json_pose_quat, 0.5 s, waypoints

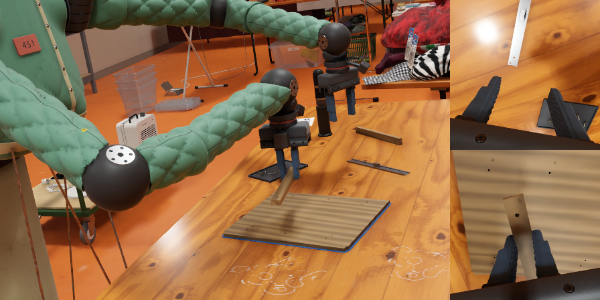R 686 134 107, 0 0 -100, 100 9 0, 20. L 734 489 150, 0 1 -100, -55 -84 0, 60. Camera 1191 -1274 635, -41 87 -29, 91 38 -15
{"right": {"position": [0.686, 0.134, 0.107], "rotation": [0.002, 0.674, 0.739, -0.001], "gripper": 0.020}, "left": {"position": [0.734, 0.489, 0.150], "rotation": [0.003, -0.958, 0.286, 0.002], "gripper": 0.060}}

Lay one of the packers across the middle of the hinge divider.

{"right": {"position": [0.699, 0.182, 0.071], "rotation": [0.005, 0.766, 0.643, -0.002], "gripper": 0.000}, "left": {"position": [0.734, 0.488, 0.150]}}
